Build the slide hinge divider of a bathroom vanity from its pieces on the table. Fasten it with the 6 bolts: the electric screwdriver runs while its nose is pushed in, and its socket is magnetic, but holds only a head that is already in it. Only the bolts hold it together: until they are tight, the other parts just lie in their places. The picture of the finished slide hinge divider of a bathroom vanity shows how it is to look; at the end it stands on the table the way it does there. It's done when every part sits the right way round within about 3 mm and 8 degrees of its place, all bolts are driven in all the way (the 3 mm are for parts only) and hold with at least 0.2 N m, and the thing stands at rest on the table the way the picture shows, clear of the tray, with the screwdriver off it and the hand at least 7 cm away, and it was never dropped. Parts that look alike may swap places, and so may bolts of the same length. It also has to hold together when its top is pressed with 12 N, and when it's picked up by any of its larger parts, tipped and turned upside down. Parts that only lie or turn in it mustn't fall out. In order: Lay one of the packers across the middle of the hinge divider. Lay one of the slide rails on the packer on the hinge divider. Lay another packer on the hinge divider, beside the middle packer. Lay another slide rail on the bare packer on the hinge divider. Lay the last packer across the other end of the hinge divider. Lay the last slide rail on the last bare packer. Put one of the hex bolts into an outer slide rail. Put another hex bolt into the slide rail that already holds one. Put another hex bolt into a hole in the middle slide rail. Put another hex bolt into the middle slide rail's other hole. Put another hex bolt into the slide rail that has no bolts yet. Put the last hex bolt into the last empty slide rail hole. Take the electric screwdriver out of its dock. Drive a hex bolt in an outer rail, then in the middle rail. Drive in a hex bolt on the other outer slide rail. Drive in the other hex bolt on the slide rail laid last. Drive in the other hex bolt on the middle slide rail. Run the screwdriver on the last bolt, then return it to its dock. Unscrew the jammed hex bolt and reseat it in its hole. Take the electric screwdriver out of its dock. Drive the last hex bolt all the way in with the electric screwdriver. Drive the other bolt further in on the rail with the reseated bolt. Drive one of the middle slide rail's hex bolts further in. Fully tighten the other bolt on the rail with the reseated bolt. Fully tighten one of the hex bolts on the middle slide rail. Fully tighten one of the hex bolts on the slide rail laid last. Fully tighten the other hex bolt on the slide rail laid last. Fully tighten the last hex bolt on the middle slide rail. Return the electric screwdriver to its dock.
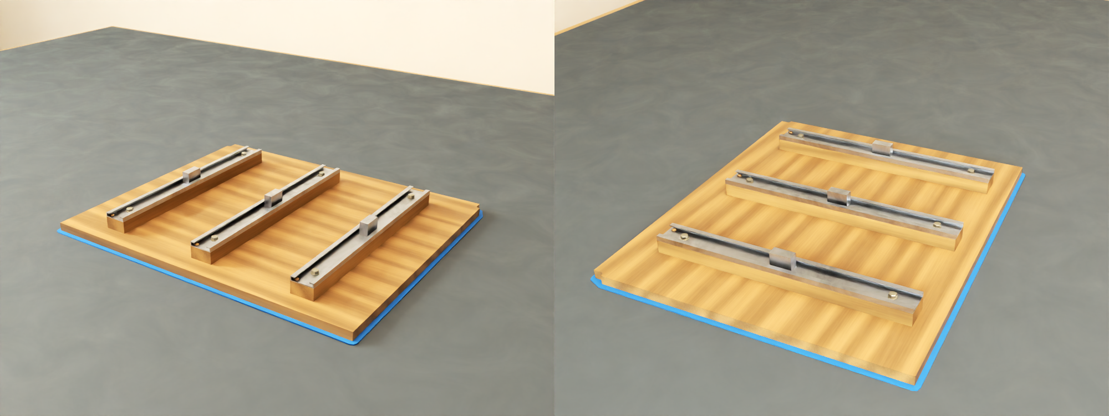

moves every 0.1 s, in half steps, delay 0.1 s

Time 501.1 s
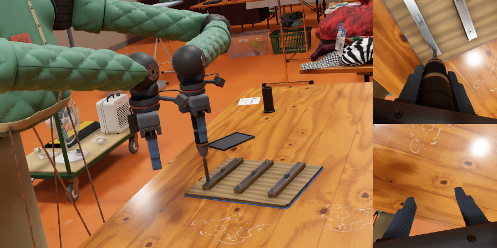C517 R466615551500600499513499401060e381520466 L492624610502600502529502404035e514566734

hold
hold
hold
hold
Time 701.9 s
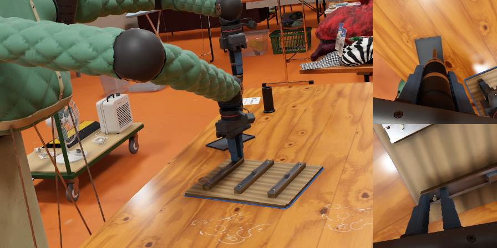C517 R518656648499600500432499426018e464547544 L530603709502600502529501404035e466533818

hold
hold
hold
hold
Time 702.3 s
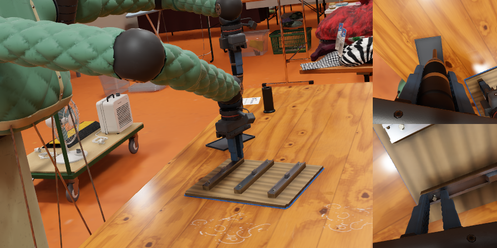C517 R518656648499600500432499426018e464547544 L530603709502600502529501404035e466533818

hold
hold
hold
hold
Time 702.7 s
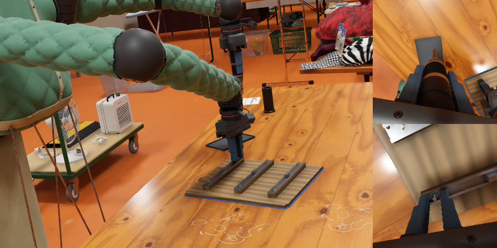C517 R518656648499600500432499426018e464547544 L530603709502600502529501404035e466533818

hold
hold
hold
hold
